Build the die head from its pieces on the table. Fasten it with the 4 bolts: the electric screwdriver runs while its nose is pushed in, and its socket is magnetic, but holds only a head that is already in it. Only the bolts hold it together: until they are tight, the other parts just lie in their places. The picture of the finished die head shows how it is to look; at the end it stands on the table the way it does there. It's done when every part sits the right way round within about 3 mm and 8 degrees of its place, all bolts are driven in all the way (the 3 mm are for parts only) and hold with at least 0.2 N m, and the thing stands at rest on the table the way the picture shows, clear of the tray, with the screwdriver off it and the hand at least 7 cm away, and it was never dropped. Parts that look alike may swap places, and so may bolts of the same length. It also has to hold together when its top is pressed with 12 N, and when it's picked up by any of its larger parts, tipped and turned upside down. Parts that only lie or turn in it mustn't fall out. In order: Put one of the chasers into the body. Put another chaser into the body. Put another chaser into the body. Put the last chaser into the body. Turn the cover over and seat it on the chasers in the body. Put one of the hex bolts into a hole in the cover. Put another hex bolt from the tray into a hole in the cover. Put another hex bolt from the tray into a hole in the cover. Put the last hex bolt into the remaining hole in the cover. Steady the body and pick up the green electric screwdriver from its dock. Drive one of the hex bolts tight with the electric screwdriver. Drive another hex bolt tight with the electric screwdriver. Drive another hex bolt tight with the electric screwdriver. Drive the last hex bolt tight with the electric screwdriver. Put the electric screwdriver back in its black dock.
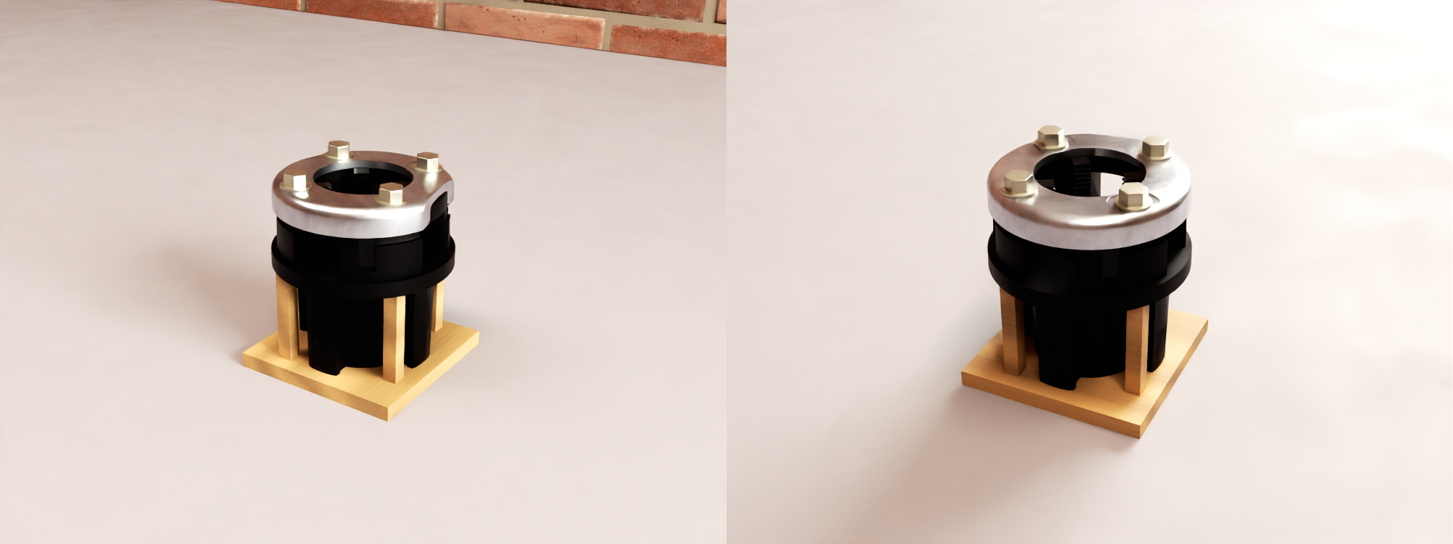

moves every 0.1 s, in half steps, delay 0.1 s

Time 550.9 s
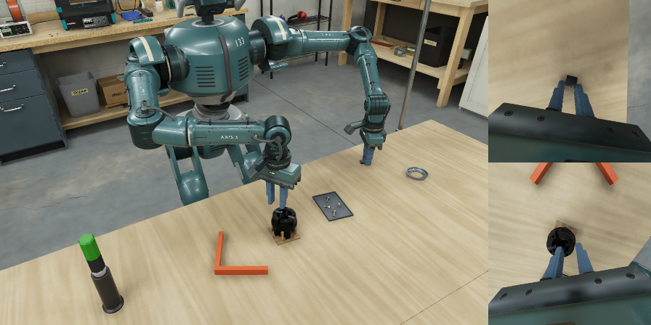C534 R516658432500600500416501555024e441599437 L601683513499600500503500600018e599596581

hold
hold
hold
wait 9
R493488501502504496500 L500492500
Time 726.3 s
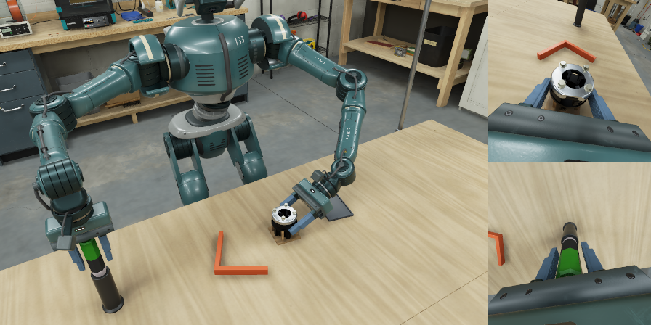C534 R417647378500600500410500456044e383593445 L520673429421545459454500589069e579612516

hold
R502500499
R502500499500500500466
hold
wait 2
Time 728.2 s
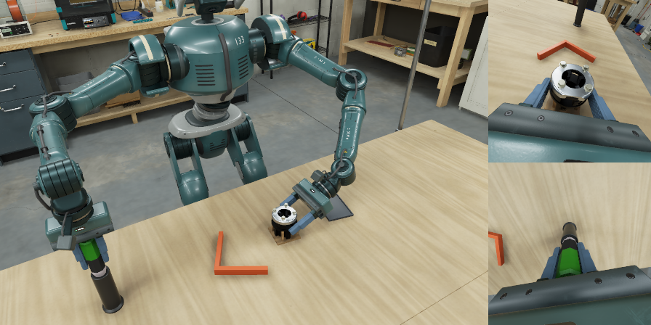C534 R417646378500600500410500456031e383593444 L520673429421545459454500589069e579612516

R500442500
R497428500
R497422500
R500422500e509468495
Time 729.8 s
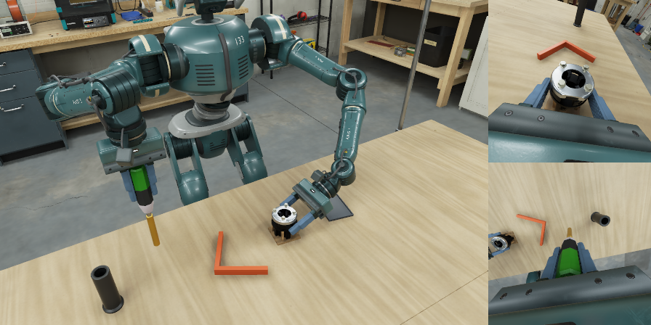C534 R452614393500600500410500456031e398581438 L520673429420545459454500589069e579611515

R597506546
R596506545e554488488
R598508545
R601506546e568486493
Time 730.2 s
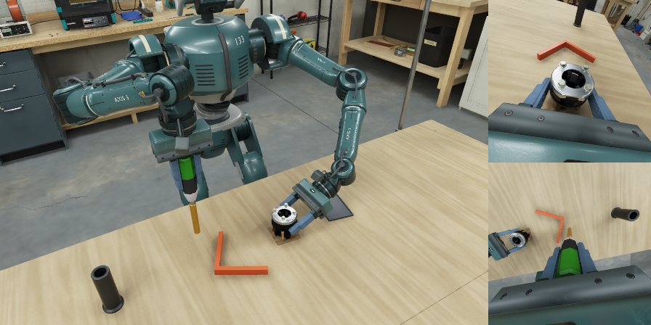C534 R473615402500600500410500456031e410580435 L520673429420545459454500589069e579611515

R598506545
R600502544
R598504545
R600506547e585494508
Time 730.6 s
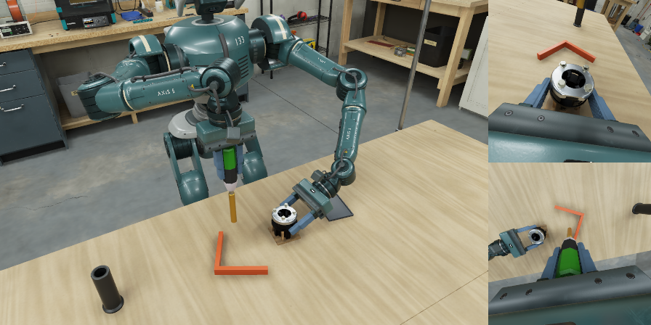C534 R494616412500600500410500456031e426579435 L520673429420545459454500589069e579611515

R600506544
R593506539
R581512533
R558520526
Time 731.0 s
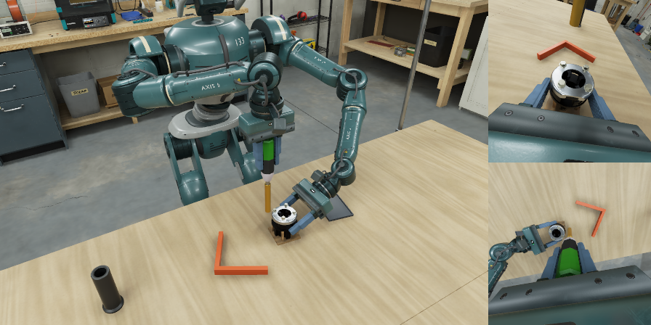C534 R512618420500600500410500456031e440579437 L520673429420545459454500589069e579612515

R530524512
R508522501
R499512498
hold
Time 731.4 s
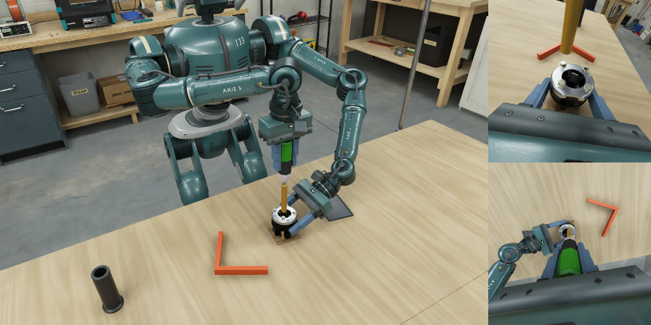C534 R519623423500600500410500456031e447581439 L520673429420545459454500589069e579612515

hold
hold
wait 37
R500504497
R500510497
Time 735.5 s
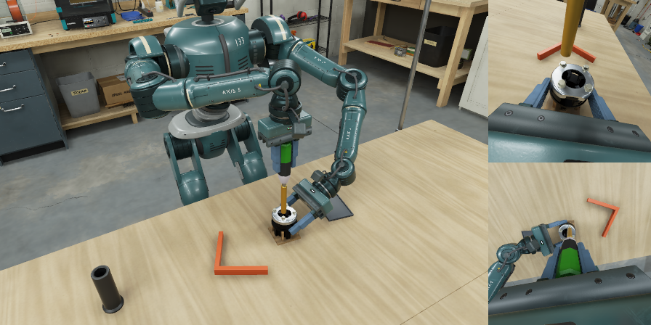C534 R519623424500600500410500456031e447581439 L520673429420545459454500589069e579612515

R499512498
R499510498
R500510497
R502510499
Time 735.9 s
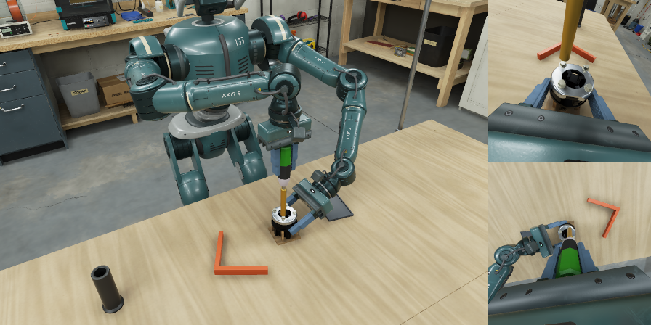C534 R519625423500600500410500456031e446582439 L520673429420545459454500589069e579612515

R500510500
R500510500
R500510500
R500514500
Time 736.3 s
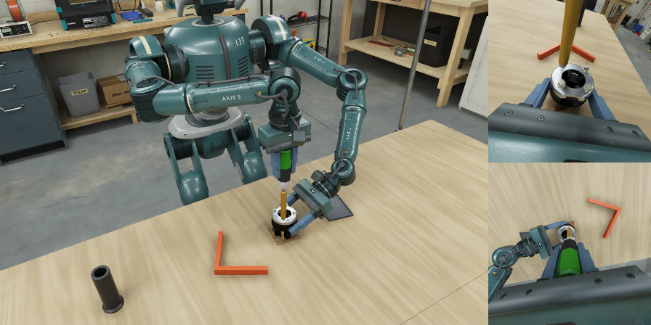C534 R519627423500600500410500456031e446584438 L520673429420545459454500589069e579612515

R500516500
R500516500
R502514499
R502514499
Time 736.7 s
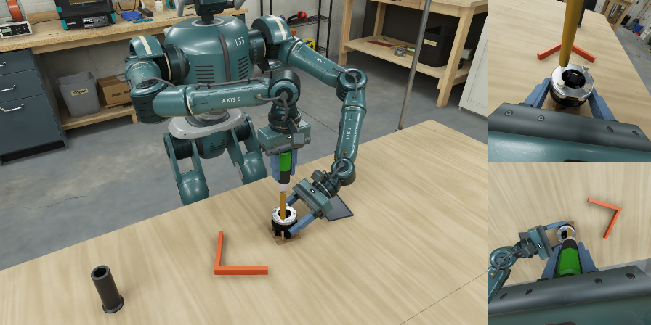C534 R519628423500600500410500456031e446584438 L520673429420545459454500589069e579612515

R502516499
R502516499
R502518499
hold
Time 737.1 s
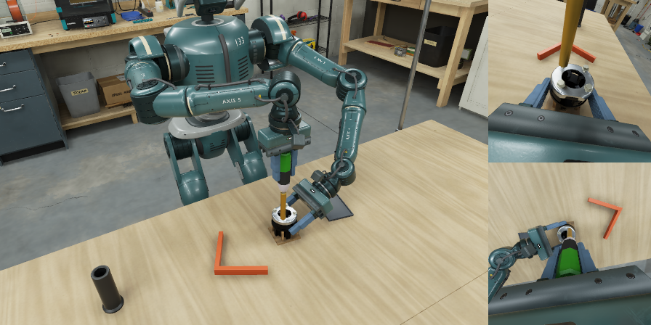C534 R519629423500600500410500456031e446585438 L520673429420545459454500589069e579612515

R502520499
hold
R502520499
R502520499
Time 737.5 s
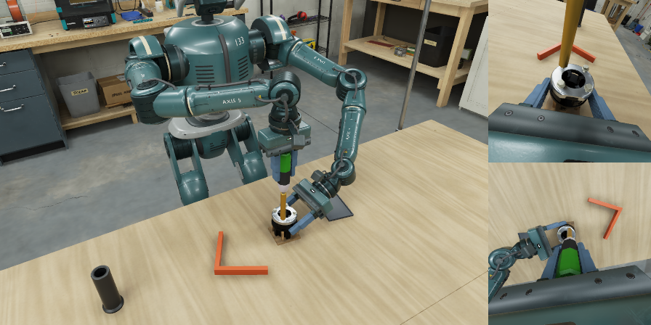C534 R519629423500600500410500456031e446585438 L520673429420545459454500589069e579612515

R502520499
hold
R502520499
R502520499
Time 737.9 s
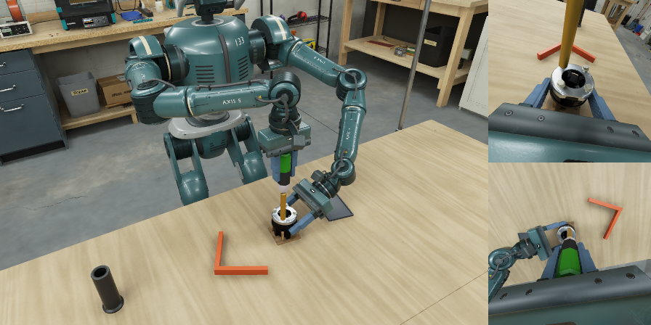C534 R519629423500600500410500456031e446585438 L520673429420545459454500589069e579612515

hold
R502520499
hold
R502520499
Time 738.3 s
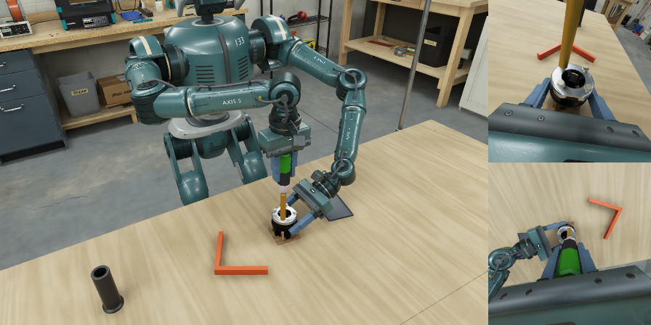C534 R519630423500600500410500456031e446585438 L520673429421545459454500589069e579612515

R502520499
R502520499
hold
R502520499
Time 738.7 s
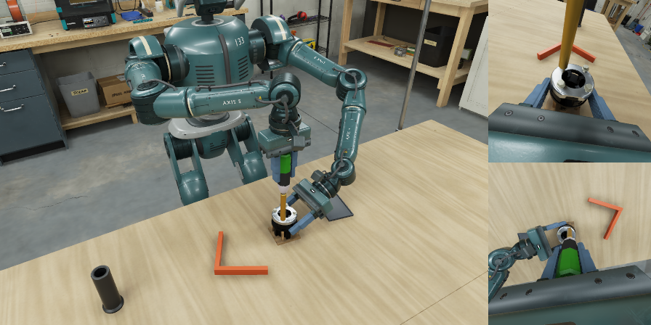C534 R519630423500600500410500456031e446585438 L520673429421545459454500589069e579612515

R502520499
R502520499
R502520499
R502520499
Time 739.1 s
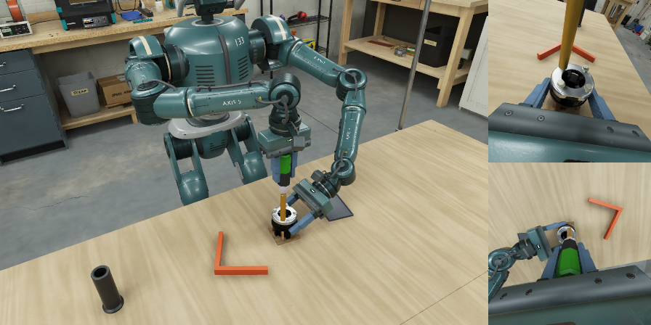C534 R519630423500600500410500456031e446585438 L520673429421545459454500589069e579612515

R502522499
hold
hold
hold
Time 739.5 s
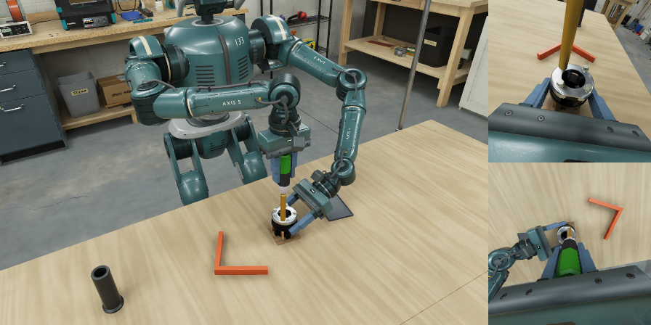C534 R519630423500600500410500456031e446585438 L520673429421545459454500589069e579612515

hold
hold
hold
Re538650526
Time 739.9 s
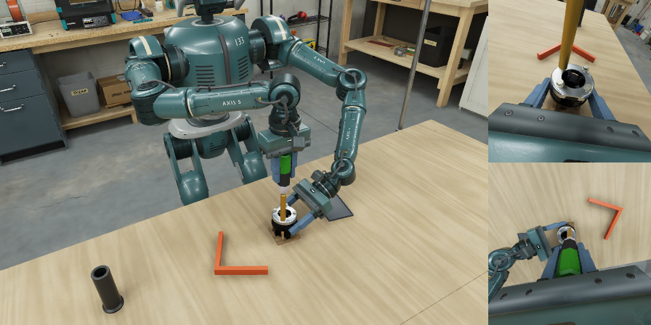C534 R519630423500600500410500456031e446585438 L520673429421545459454500589069e579612515

R502518499
R499514496
R495506494e496522501
R500494500
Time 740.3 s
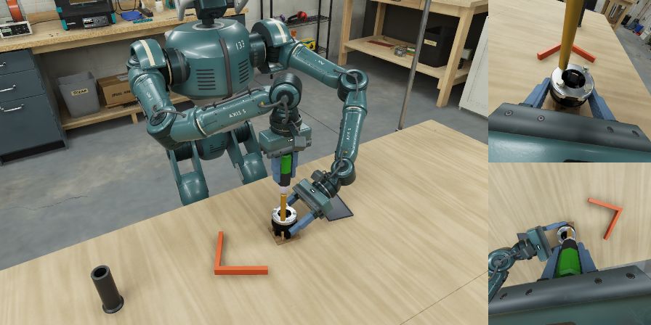C534 R519630423500600500410500456031e451602441 L520673429421545459454500589069e580612516

R503484500e495474494
R502478499e495466494
R501468502
R501470512e498470497
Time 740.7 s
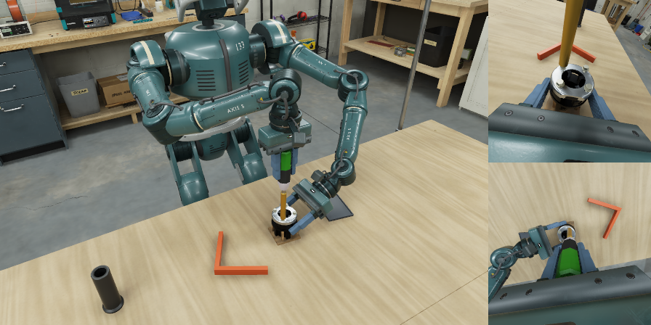C534 R519625423500600500410500456031e450596440 L520673429421545459454500589069e580612516

R504484525e496478498
R507490535e496478498
R509496544e497482500
R507500542e497482500 Le503506500
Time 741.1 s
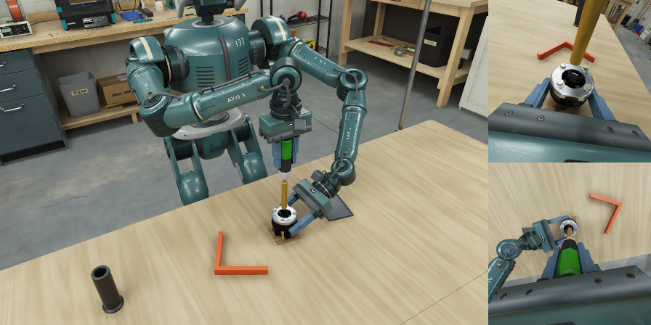C534 R520623429500600500410500456031e450593439 L520673429421545459454500589069e580612515

R507500535e497482500
R504500522e499486498 Le508506501
R504494512
R501500504
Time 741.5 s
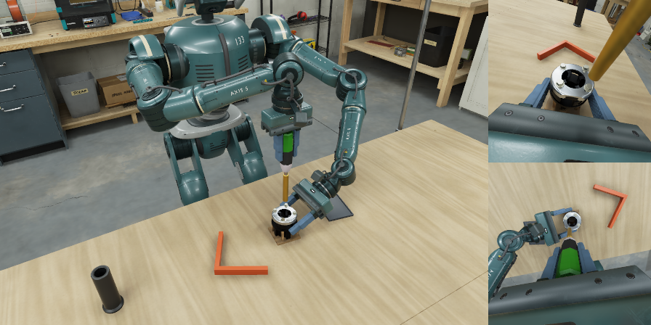C534 R521623436500600500410500456031e449589439 L520673429420545459454500589069e579612516

hold
hold
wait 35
R500502500
R502508499
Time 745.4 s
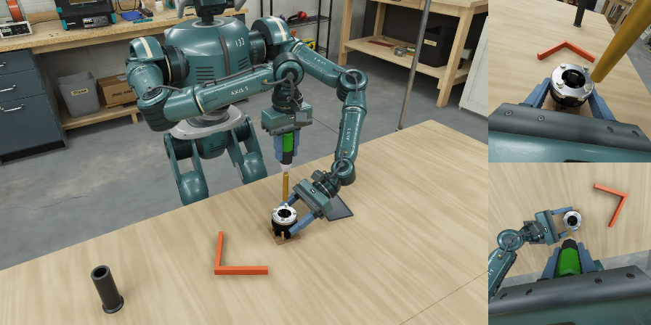C534 R522623436500600500410500456031e449589439 L520673429420545459454500589069e580612516

R503512498
R503512500
R501510502
R500510500
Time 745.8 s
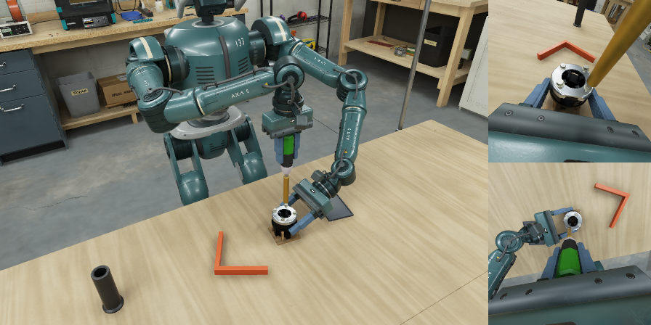C534 R522626436500600500410500456031e449591439 L520673429420545459454500589069e580612516

R500510497
R500510497
R500512500
R500516500
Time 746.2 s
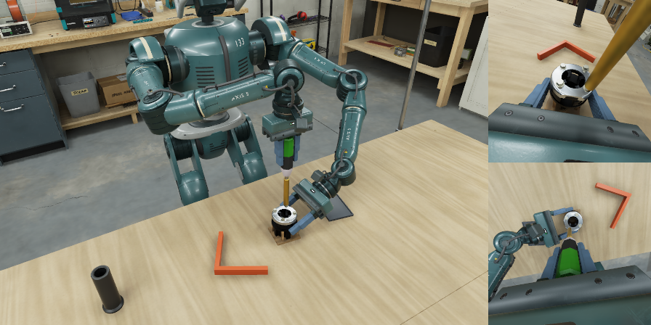C534 R522627436500600500410500456031e449592439 L520673429420545459454500589069e580612516

R500516500
R499516498
R499516498
R500514500
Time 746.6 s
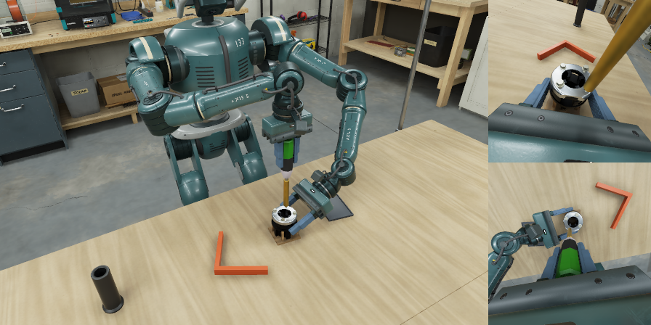C534 R522628436500600500410500456031e449592439 L520673429420545459454500589069e580612516

R500514500
R500516500
R500518500
hold
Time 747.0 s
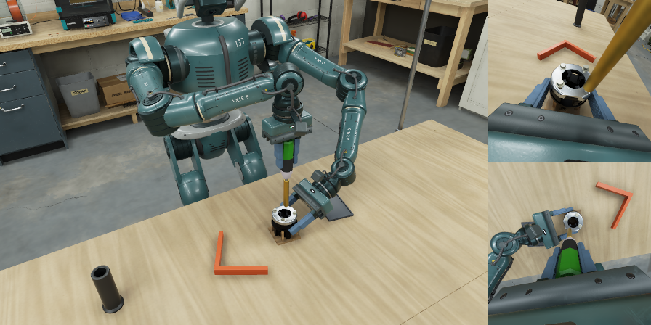C534 R522629436500600500410500456031e449593439 L520673429420545459454500589069e579612516

R500520500
hold
hold
R499520498
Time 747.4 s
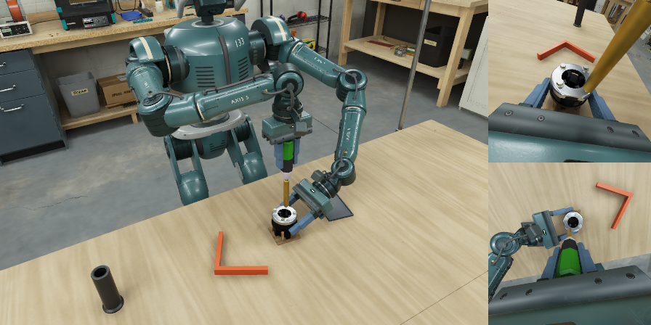C534 R522629436500600500410500456031e449593439 L520673429420545459454500589069e579612516

hold
R499520498
R500520500
hold
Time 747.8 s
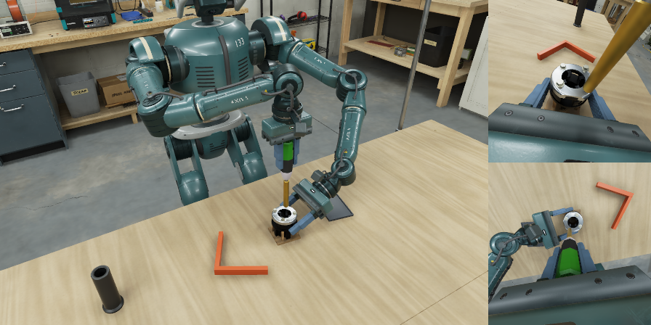C534 R522629436501600500410500456031e449593439 L520673429420545459454500589069e579612516

R500520500
hold
R500522500
hold
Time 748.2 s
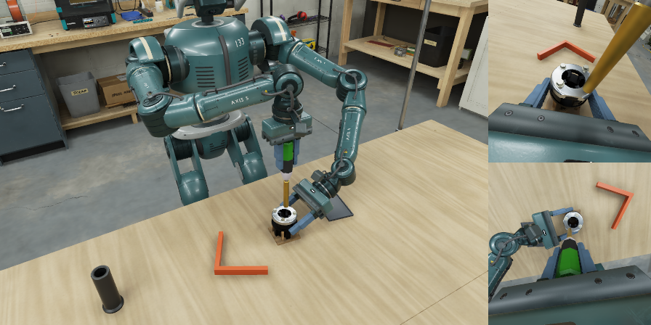C534 R522630436501600500410500456031e449593439 L520673429420545459454500589069e579612516

hold
hold
hold
hold
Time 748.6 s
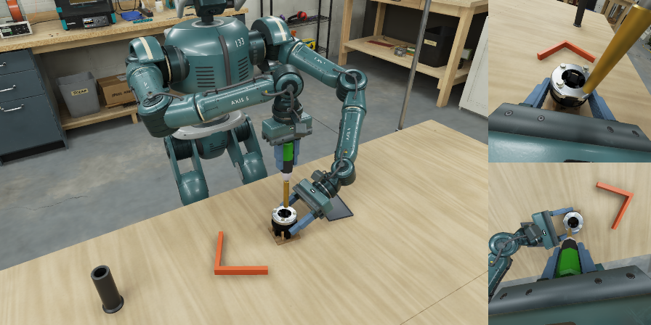C534 R522630436500600500410500456031e449593439 L520673429420545459454500589069e579612516

R499520498
R499522498
hold
hold
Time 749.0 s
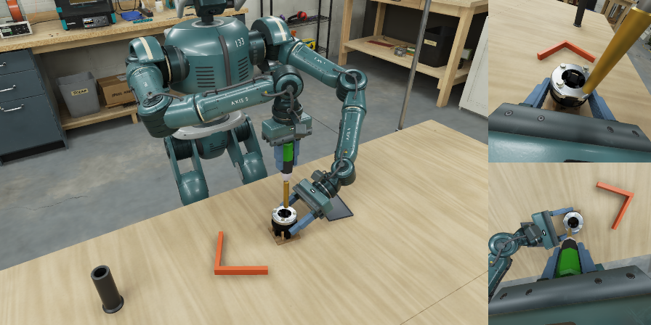C534 R522630436501600500410500456031e449593439 L520673429420545459454500589069e579612516

hold
hold
R500522500
hold
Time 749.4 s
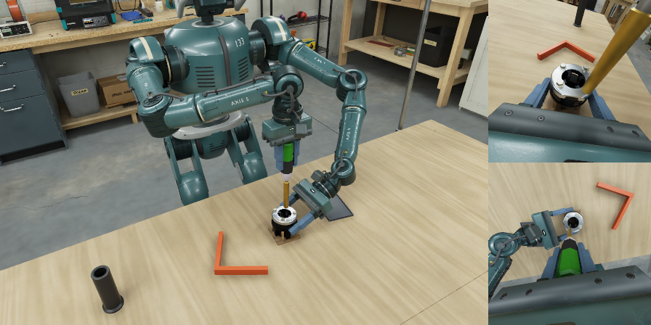C534 R522630436501600500410500455031e449593439 L520673429420545459454500589069e579612516

hold
hold
hold
Re536620533
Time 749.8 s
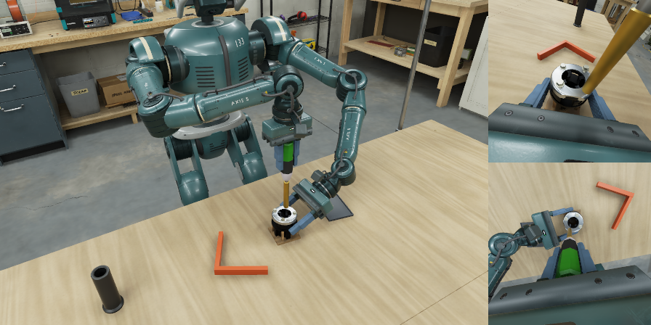C534 R522630436500600500410500456031e449593439 L520673429421545459454500589069e579612516

R500520500
R498514497
R498508497e498512501
R499496498
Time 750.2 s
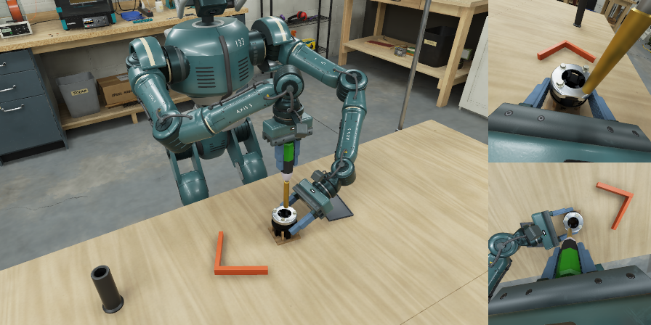C534 R522630436500600499410500456031e454607443 L520673429420545459454500589069e580612516

R500484500e499476496
R500476500
R503468498e504462495
R510474487e505458496
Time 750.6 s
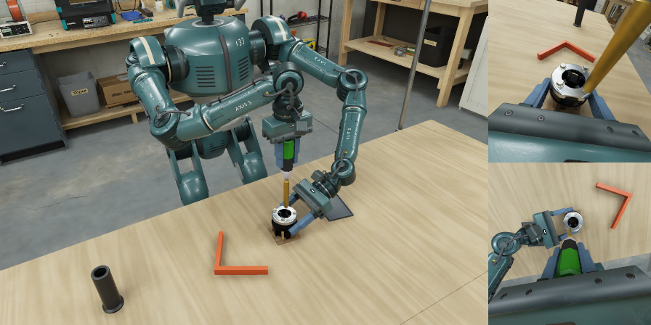C534 R522626436500600500410500456031e454601442 L520673429420545459454500589069e579612516

R516482475e508456497
R521490468e511458501
R521494468e514464505
R517494477
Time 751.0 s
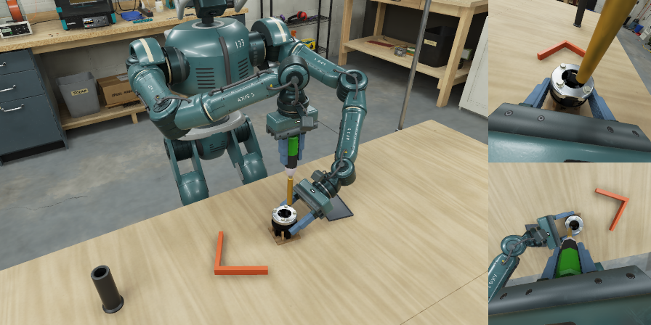C534 R526623431500600501410500456031e456592442 L520673429420545459454500589069e580612516

R509500485e507484502
hold
R502498496
hold
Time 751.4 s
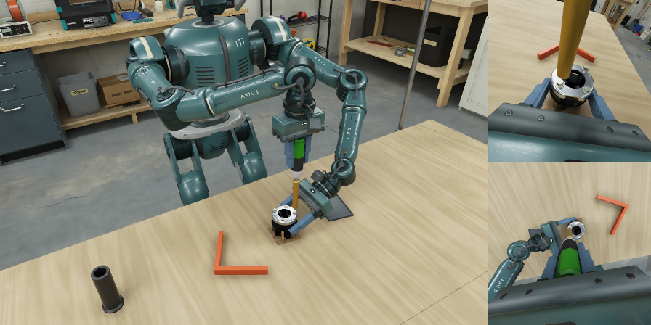C534 R527623428500600500410500456031e457590443 L520673429420545459454500589069e580612516

hold
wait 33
R499502498
R499508498
R499512498
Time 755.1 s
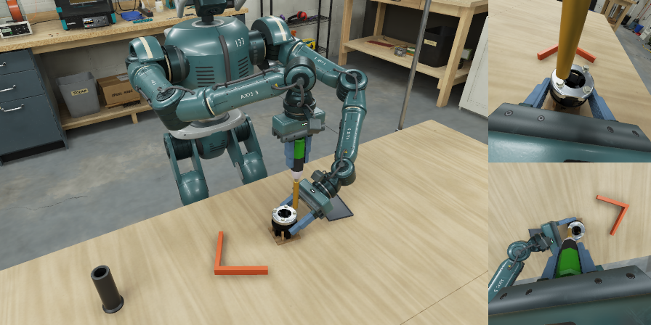C534 R527623428500600500410500456031e457591443 L520673429420545459454500589069e580612516

R499512498
R499510498
R500510500
R500510500
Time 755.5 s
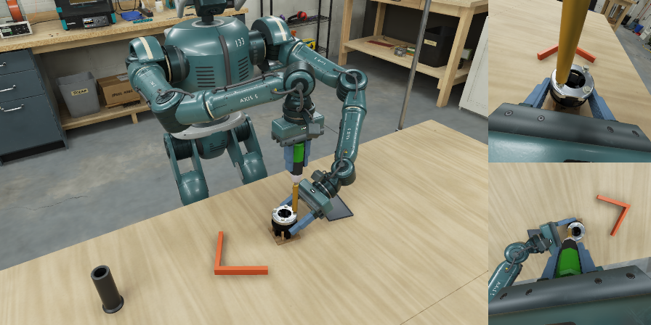C534 R527626428500600500410500456031e456593442 L520673429420545459454500589069e580612516

R500510497
R500512497
R502516499
R500516500
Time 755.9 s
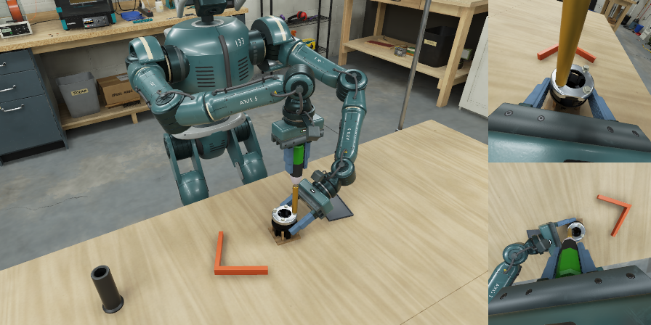C534 R527627428500600500410500456031e456593442 L520673429420545459454500589069e579612516

R502516499
R500518500
hold
R500514500
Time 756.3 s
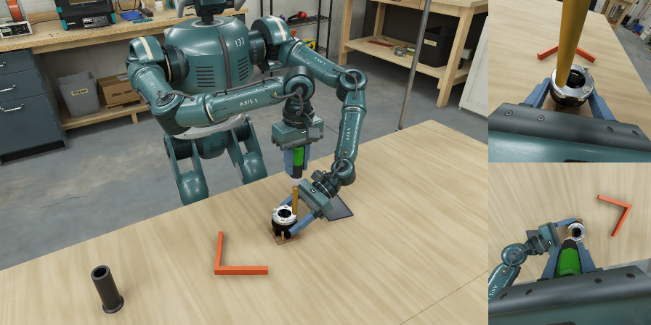C534 R527628428500600500410500456031e456594442 L520673429420545459454500589069e579612516

R500514500
R500518500
R500518500
R502520499
